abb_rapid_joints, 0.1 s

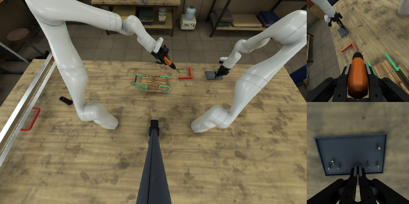R joints -34 49 -10 89 11 43 20, 525 -573 28, 0 0 -100, 2 -100 0, 2. L joints -8 39 -54 96 -9 33 98, 477 -71 252, 2 -68 -73, -84 39 -38, 33. Camera -101 2 803, 41 1 -91, 3 -100 0
T_ROB_R: MoveAbsJ [-33.8,48.6,-10.4,89.2,11.4,43.3,19.9], vmax, fine, tool0;
T_ROB_R: g_MoveTo 1.9;
T_ROB_L: MoveAbsJ [-8.2,38.9,-53.6,96.1,-8.7,32.6,97.7], vmax, fine, tool0;
T_ROB_L: g_MoveTo 33.1;

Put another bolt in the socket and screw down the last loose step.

T_ROB_R: MoveAbsJ [-34.1,47.7,-10.8,90.1,11.5,42.8,20.7], vmax, fine, tool0;
T_ROB_R: g_MoveTo 0.0;
T_ROB_L: MoveAbsJ [-8.5,38.9,-53.9,96.1,-8.8,32.5,97.9], vmax, fine, tool0;
T_ROB_L: g_MoveTo 23.2;
